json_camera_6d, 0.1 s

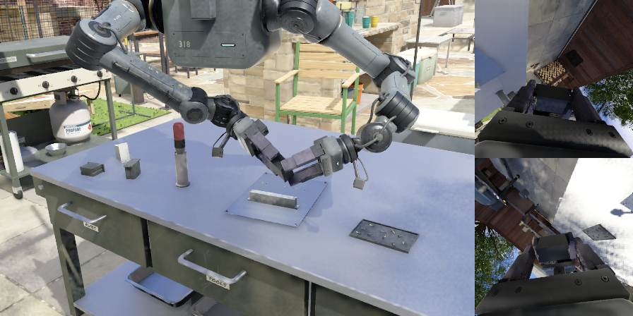R 90 8 1069, 60 63 -48, 23 44 87, 77. L 124 34 1045, -92 39 6, -24 -44 -86, 71. Base. Camera 601, -3 -93 -36
{"right": {"position": [0.090, 0.008, 1.069], "rotation": [-0.762, 0.636, -0.121, 0.232, 0.442, 0.866], "gripper": 0.077}, "left": {"position": [0.124, 0.034, 1.045], "rotation": [0.312, 0.807, -0.501, -0.243, -0.442, -0.864], "gripper": 0.071}, "base": [0.000, 0.000, 0.000]}

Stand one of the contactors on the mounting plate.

{"right": {"position": [0.090, 0.008, 1.069], "rotation": [-0.762, 0.637, -0.121, 0.232, 0.442, 0.866], "gripper": 0.042}, "left": {"position": [0.124, 0.034, 1.045], "rotation": [0.311, 0.808, -0.500, -0.242, -0.441, -0.864], "gripper": 0.056}, "base": [0.000, 0.000, 0.000]}
